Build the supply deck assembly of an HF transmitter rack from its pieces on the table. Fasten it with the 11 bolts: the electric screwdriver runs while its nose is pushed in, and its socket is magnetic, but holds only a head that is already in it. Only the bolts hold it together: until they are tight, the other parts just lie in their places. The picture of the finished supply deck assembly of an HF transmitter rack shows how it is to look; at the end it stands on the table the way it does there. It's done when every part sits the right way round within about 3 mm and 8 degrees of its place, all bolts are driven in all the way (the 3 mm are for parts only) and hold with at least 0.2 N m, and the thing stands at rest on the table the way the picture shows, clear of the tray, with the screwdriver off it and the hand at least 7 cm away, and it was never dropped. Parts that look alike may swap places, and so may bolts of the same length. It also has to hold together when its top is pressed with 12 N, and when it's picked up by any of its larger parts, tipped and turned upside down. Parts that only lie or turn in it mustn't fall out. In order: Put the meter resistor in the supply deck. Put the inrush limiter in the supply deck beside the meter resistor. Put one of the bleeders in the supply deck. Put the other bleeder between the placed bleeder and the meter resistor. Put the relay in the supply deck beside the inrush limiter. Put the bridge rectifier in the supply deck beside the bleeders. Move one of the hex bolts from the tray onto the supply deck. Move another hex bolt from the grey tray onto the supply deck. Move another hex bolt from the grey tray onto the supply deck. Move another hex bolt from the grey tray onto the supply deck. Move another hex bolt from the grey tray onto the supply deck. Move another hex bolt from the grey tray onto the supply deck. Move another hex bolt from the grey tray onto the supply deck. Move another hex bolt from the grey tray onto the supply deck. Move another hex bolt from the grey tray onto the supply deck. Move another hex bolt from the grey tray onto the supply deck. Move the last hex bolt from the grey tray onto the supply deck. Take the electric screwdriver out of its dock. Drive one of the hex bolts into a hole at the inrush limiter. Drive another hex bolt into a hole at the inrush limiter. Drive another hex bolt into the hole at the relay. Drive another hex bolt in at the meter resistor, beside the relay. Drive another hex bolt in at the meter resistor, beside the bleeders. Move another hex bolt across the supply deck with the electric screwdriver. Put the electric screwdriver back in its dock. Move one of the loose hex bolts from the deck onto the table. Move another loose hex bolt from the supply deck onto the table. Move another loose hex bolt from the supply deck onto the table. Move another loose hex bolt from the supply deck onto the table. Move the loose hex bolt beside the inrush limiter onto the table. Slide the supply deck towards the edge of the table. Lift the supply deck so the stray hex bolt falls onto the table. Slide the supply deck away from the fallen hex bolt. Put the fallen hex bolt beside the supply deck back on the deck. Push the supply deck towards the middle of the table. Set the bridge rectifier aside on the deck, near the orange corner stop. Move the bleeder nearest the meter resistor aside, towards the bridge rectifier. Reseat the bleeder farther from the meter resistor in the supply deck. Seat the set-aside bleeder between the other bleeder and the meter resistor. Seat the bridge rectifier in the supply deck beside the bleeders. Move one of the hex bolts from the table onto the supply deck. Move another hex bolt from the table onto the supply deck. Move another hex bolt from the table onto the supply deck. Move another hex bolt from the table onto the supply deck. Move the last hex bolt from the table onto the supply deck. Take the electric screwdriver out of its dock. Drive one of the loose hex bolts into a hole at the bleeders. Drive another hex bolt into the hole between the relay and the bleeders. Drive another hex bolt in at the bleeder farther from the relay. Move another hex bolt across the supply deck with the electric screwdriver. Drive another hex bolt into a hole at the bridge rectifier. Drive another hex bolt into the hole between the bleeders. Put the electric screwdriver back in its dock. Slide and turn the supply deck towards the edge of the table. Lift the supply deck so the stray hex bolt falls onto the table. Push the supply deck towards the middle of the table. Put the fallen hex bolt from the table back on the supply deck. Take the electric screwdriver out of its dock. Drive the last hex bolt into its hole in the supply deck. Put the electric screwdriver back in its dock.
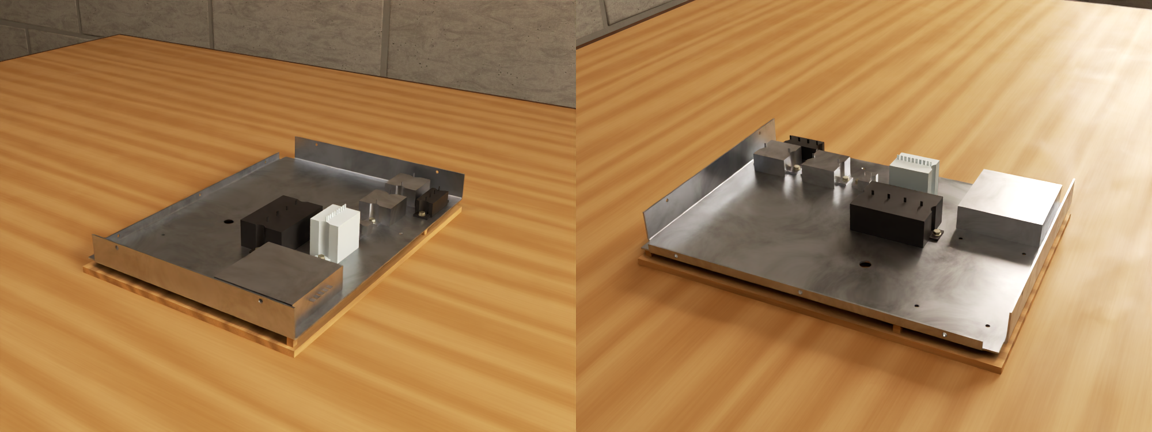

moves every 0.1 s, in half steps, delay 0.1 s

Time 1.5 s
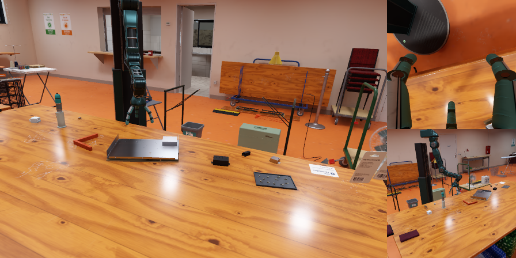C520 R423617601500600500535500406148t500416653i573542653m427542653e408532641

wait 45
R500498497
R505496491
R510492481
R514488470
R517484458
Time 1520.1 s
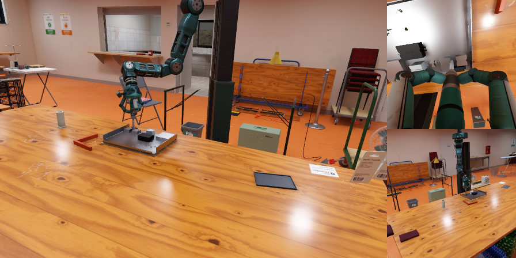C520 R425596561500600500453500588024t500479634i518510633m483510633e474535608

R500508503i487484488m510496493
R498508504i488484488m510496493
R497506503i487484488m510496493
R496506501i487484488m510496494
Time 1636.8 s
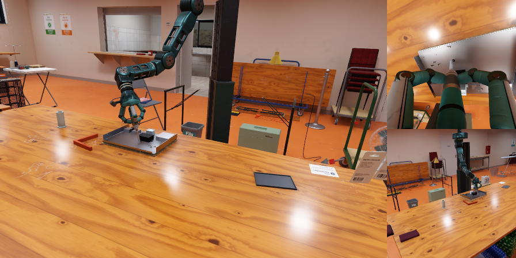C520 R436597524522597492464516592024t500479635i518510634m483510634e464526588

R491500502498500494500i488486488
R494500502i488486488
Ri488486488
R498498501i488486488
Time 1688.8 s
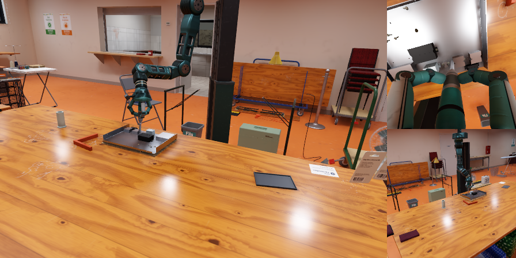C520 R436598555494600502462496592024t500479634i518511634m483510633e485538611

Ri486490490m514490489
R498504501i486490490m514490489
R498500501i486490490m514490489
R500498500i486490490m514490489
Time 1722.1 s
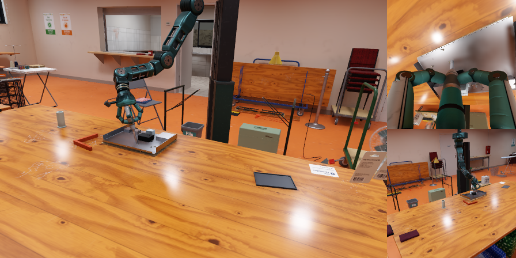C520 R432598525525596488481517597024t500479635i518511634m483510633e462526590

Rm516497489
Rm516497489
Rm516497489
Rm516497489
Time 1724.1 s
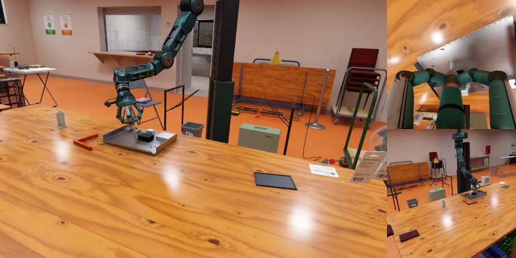C520 R432598525525596488481517597024t500479635i518511634m483510633e462526590

Rm516497490
Rm516497490
Rm516497490
Rm516497490
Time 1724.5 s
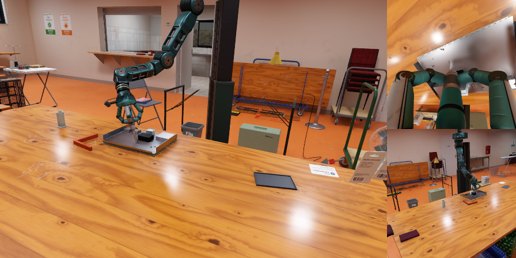C520 R432598525525596488481517597024t500479635i518511634m483510633e462526590

Rm516497490
Rm516497490
Rm516497490
Rm516497490
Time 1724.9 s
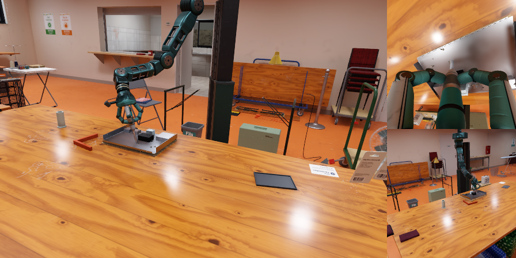C520 R432598525525596488481517597024t500479635i518511634m483510633e462526590

Rm516497490
Rm516497490
Rm516497490
Rm516497490
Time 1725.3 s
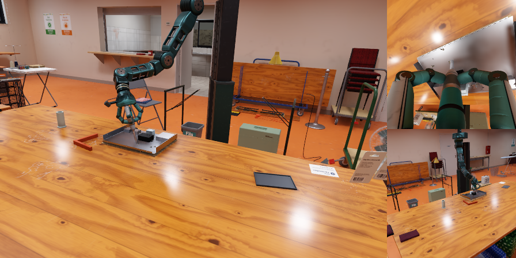C520 R432598525525596488481517597024t500479635i518511634m483510633e462526590

Rm516497490
Rm516497490
Rm516497490
Rm516497490
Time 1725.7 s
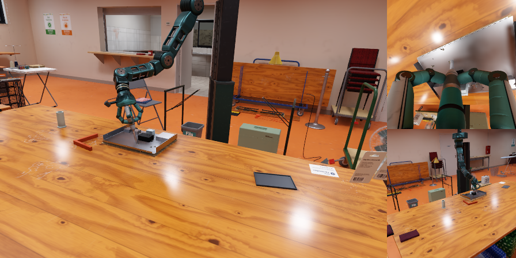C520 R432598525525596488481517597024t500479635i518511634m483510633e462526590

Rm516497490
Rm516497490
Rm516497490
Rm516497490
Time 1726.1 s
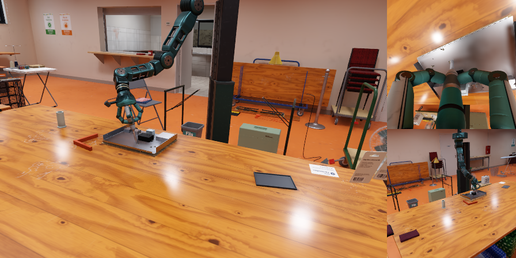C520 R432598525525596488481517597024t500479635i518511634m483510633e462526590

Rm516497490
Rm516497490
R500500500m516497490
R501498502m516497490
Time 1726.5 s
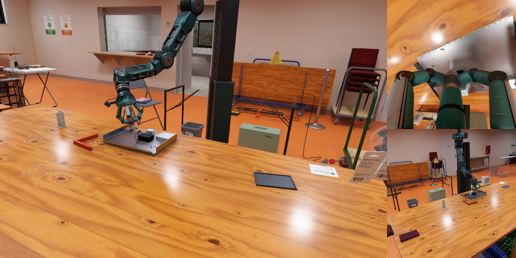C520 R432598525525596488481517597024t500479635i518511634m483510633e462526590

R503496500m516497490
R504496499m516497490
R503496497500500500500m516497490
Rm516497490
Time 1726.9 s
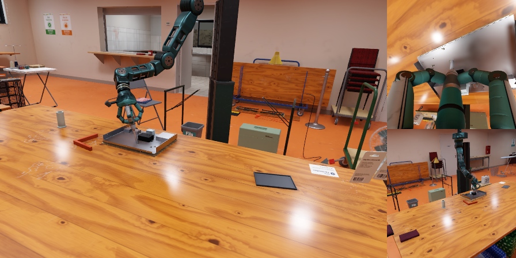C520 R432598525525596488481517597024t500479635i518511634m483510634e463527591

Rm516497490
Rm516497490
Rm516497490
Rm516497490
Rm516497490
Rm516497490
Rm516497490
Rm516497490
Rm516497490
Rm516497490
Rm516497490
Rm516497490
Rm516497490
Ri482489485m516497490
Rm516498490
Rm516498490
Rm516498490
Rm516498490
Rm516498490
Rm516498490
Rm516498490
Rm516498490
Rm516498490
Rm516498490
Rm516498490
Rm516498490
Rm516498490
Rm516498490
Rm516498490
Rm516498490
Rm516498490
Rm516498490
Rm516498490
Rm516498490
Rm516498490
Rm516498490
Rm516498490
Rm516498490
Rm516498490
R503498497m516498490
R505498496m516498490
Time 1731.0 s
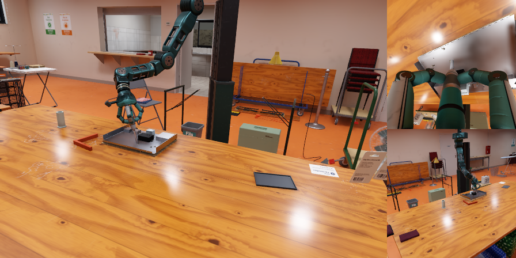C520 R432597525525596488481517597024t500479635i518511634m483510634e462526590

R506500498m516498490
Rm516498490
Rm516498490
Rm516498490
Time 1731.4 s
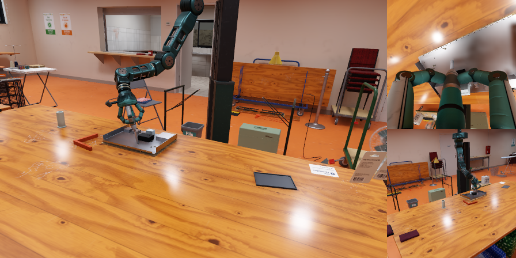C520 R433597525525596488481517597024t500479635i518511634m483510633e463527590

Rm516498490
Rm516498490
Rm516498490
Rm516498490
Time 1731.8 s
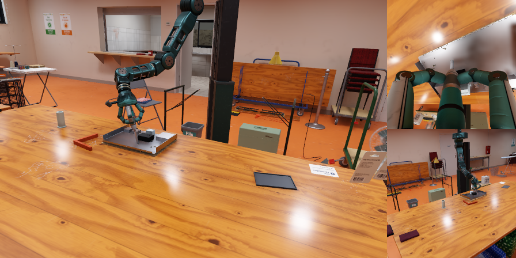C520 R433597525525596488481517597024t500479635i518511634m483510633e463527590

Rm516498490
Rm516498490
Rm516498490
Rm516498490
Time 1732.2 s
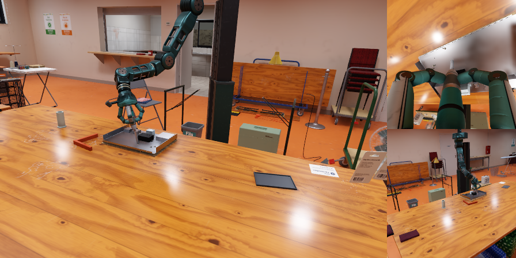C520 R433597525525596488481517597024t500479635i518511634m483510633e463527590

Rm516498490
Rm516498490
Rm516498490
Rm516498490
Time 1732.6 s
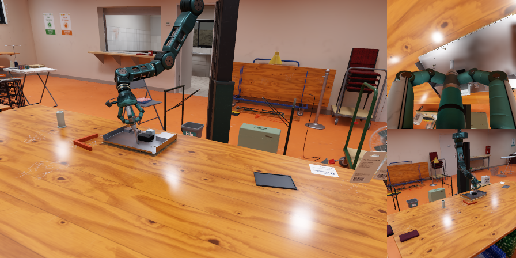C520 R433597525525596488481517597024t500479635i518511634m483510633e463527590

Rm516498490
Rm516498490
Rm516498490
Rm516498490
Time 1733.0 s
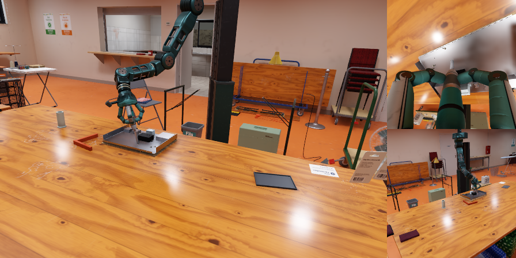C520 R433597525525596488481517597024t500479635i518511634m483510633e463527590

Rm516498490
Rm516498490
Ri481489485m516498490
Rm516498490
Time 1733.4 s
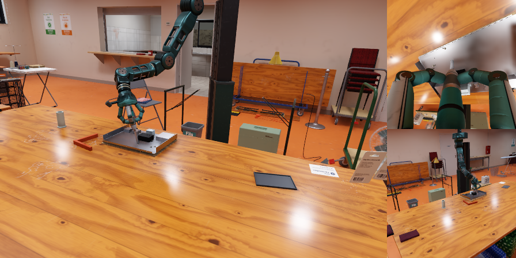C520 R433597525525596488481517597024t500479635i518511634m483510633e463527590

Rm516498490
Rm516498490
Rm516498490
Rm516498490
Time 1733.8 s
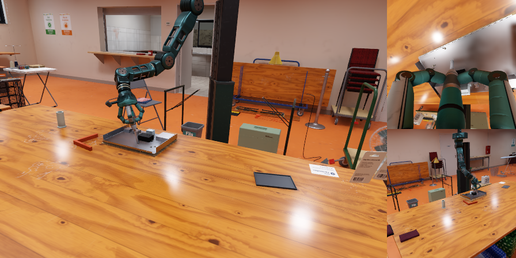C520 R433597525525596488481517597024t500479635i518511634m483510633e463527590

Rm516498490
Rm516498490
Rm516498490
Rm516498490
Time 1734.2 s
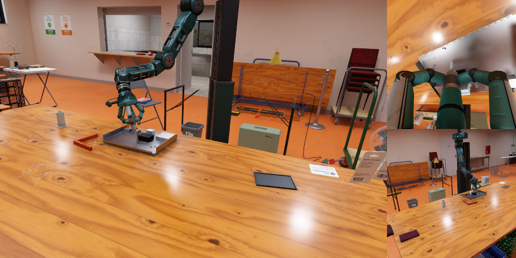C520 R433597525525596488481517597024t500479635i518511634m483510633e463527590

Rm516498490
Rm516498490
Rm516498490
Rm516498490
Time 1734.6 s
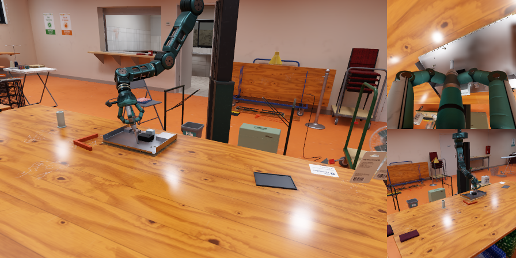C520 R433597525525596488481517597024t500479635i518511634m483510633e463527590

Rm516498490
Rm516498490
Rm516498490
Rm516498490
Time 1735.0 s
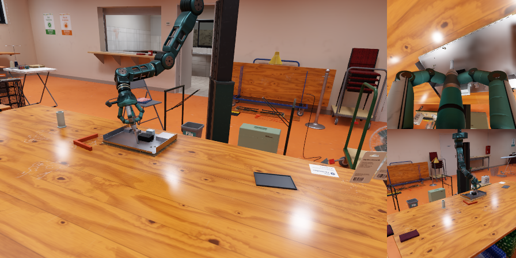C520 R433597525525596488481517597024t500479635i518511634m483510633e463527590

Rm516498490
Rm516498490
R503498500m516498490
R504498499m516498491
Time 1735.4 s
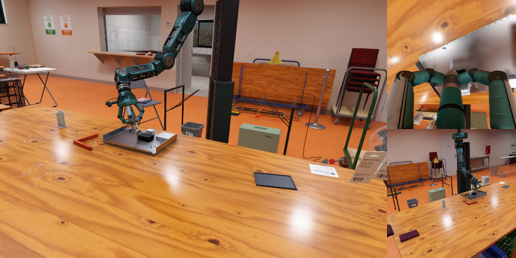C520 R433597525525596488481517597024t500479635i518511634m483510634e463527590

R506498498m516498491
R506498498m516498491
R504498499m516498490
R504498499m516498490
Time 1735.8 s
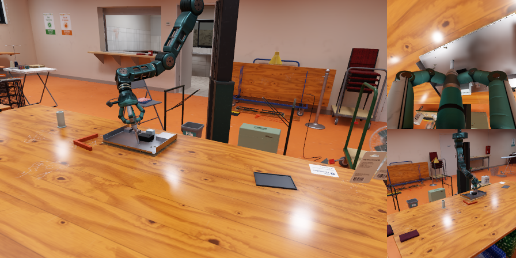C520 R434597524525596488481517597024t500479635i518510634m483510634e464527591

Rm516498490
R504500499500498500500m516498490
R502498499496480501500m516498490
R502498499490458503500m516498490
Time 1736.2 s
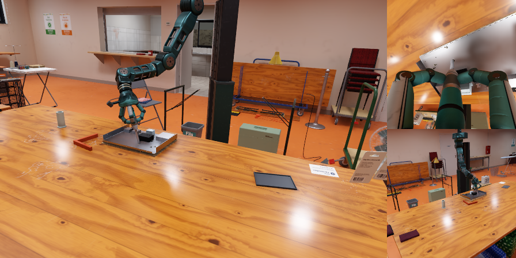C520 R435597524525596489479517596024t500479635i518511634m483510634e464527591

R500498500485444504500m516498490
R500500500485442504500m516498490
R500498500493480501500m516498490
R501496502505526496500m516498490
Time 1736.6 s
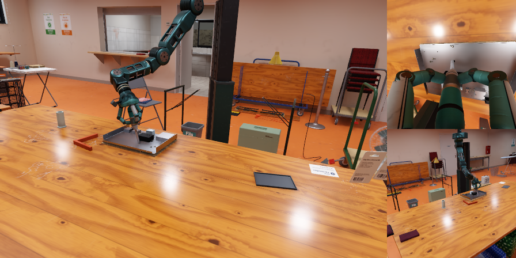C520 R435597524525596489445524580024t500479635i518510634m483510634e457521585

R503496500513554494500m516498490
R503496497516558494500m516498490
R507498496513542503500m516498490
R515498493509518514500m516498490
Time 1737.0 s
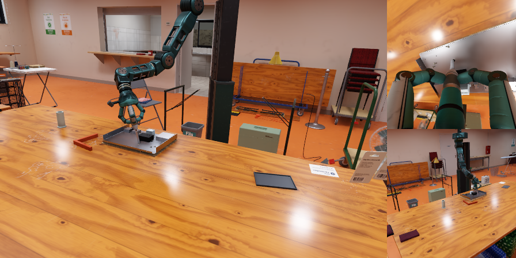C520 R435597524525596489478517596024t500479635i518510634m483510634e463526589

R521498491509504521500m516498490
R522498489509500524500m516498490
R524500491508500522500m516498490
R522500492508500522500m516498490
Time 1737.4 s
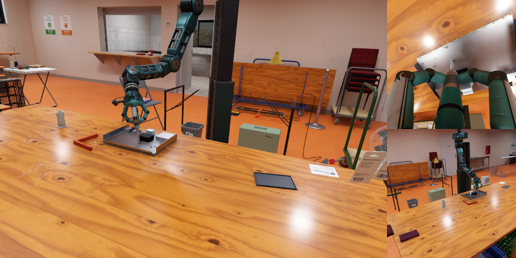C520 R439597522510599495480507598024t500479635i518510634m483510634e471530591

R516502494506500513500m516498490
Rm516498490
R500502500500498500500i482490485m516498490
R500500500i482490486m516498490
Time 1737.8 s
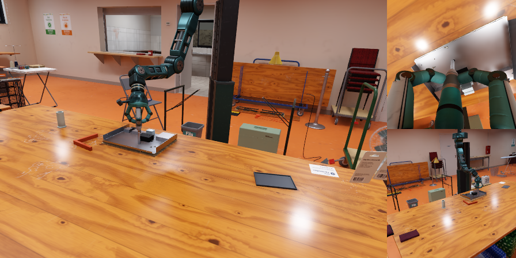C520 R441597521501600499480502598024t500479635i518510634m483510634e476532592

Rm516498490
Ri481489485m516498490
Rm516498490
Ri482490486m516498490
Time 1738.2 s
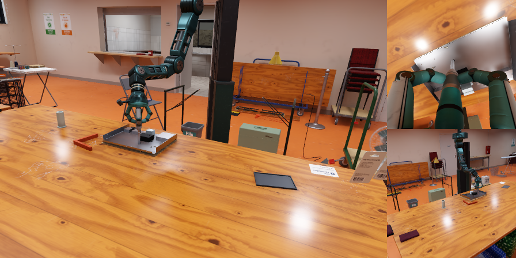C520 R441597521501600499479502598024t500479635i518510634m483510634e476532592

Rm516498490
Rm516498490
Ri481489485m516498490
Rm516498490
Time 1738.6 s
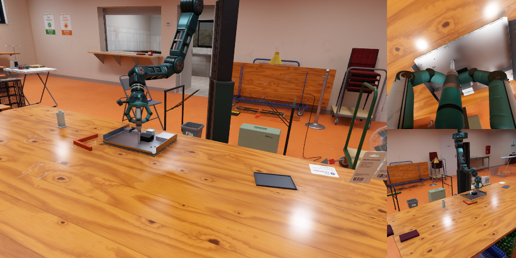C520 R441597521501600499479502598024t500479635i518510634m483510634e476532592

Ri482490486m516498490
Rm516498490
Rm516498490
Rm516498490
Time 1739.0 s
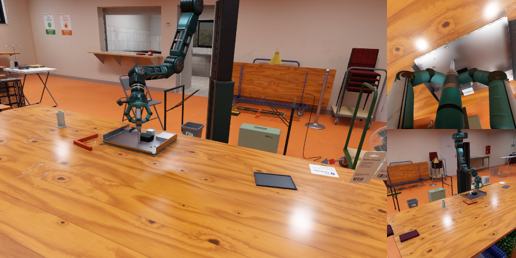C520 R441597521501600499479502598024t500479635i518510634m483510634e476532592

Rm516498490
Rm516498490
Rm516498490
Rm516498490
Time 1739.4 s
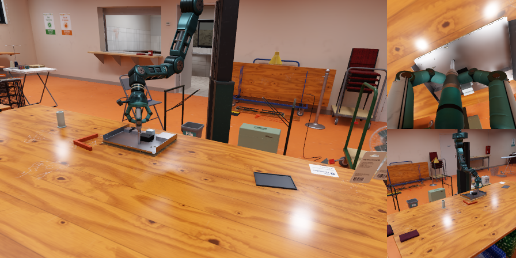C520 R441597521501600499479502598024t500479635i518510634m483510634e476532592

Rm516498490
Rm516498490
Rm516498490
Rm516498490
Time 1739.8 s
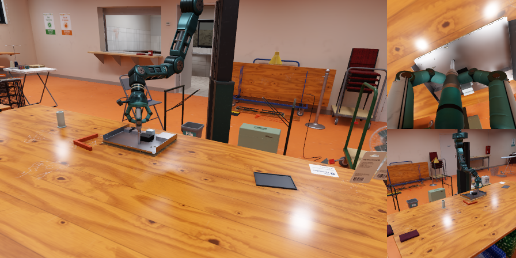C520 R441597521501600499479502598024t500479635i518510634m483510634e476532592

Rm516498490
Rm516498490
Rm516498490
Rm516498490
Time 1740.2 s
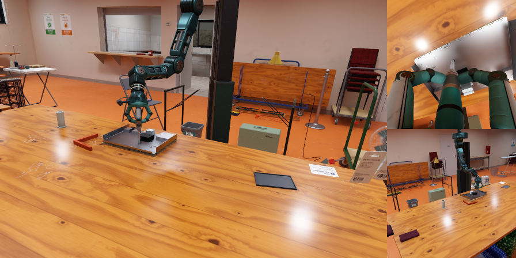C520 R441597521501600499479502598024t500479635i518510634m483510634e476532592

Rm516498490
Rm516498490
Rm516498490
Rm516498490
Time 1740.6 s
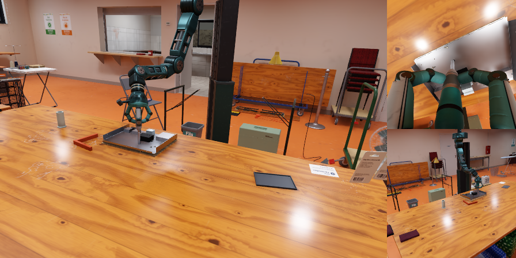C520 R441597521501600499479502598024t500479635i518510634m483510634e476532592

Rm516498490
Rm516498490
Rm516498490
Rm516498490
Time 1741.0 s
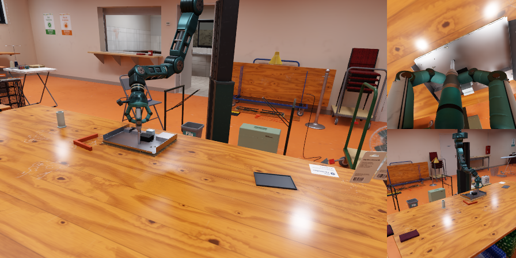C520 R441597521501600499479502598024t500479635i518510634m483510634e476532592

Rm516498490
Rm516498490
Rm516498490
R500498500m516498490
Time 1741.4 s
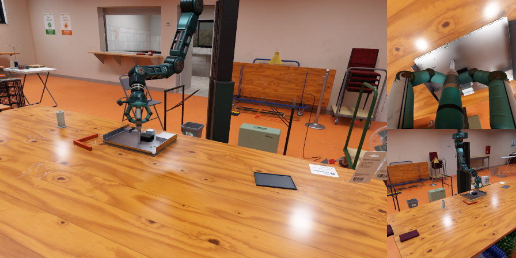C520 R441597521501600499479502598024t500479635i518510634m483510634e476532592

R500496500m516498490
R497490500i481490486m516498490
R497482500m516498490
R496472501m517498489
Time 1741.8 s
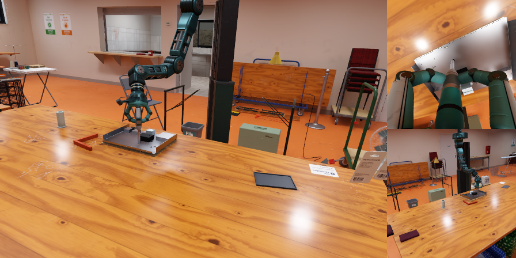C520 R441596521501600499479502598024t500479635i518510634m483510634e476532592

R491466508m517498490
R485464520m517498489
R480466535m517498489
R471474550m517498489
